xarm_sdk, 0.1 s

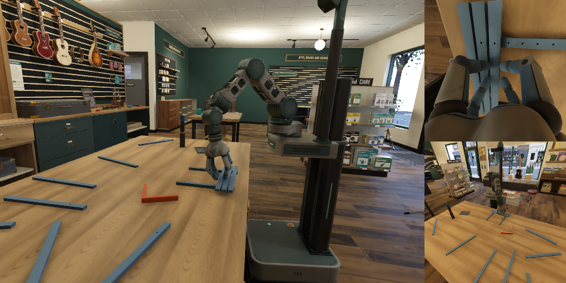R 452 342 39, -19 4 -98, 58 -80 -14, 35, tips 0 -28 157, 26 0 156, 0 26 157, -26 0 157. Base. Camera 474 1295 398, 2 -98 -21, -100 -3 4
arm.set_servo_cartesian([452.1, 341.8, 39.3, -171.7, 7.2, 37.2])
arm.set_gripper_position(186)
arm.move_thumb(0.0, -27.9, 156.7)
arm.move_index(26.2, 0.0, 156.4)
arm.move_middle(0.0, 26.2, 156.5)
arm.move_ring(-26.0, 0.0, 156.6)
base.move(0.0, 0.0, 0.0)

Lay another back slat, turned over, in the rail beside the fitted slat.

arm.set_gripper_position(225)
arm.move_thumb(0.0, -31.4, 157.4)
arm.move_index(30.9, 0.0, 157.9)
arm.move_middle(0.0, 31.1, 157.8)
arm.move_ring(-30.9, 0.0, 157.7)
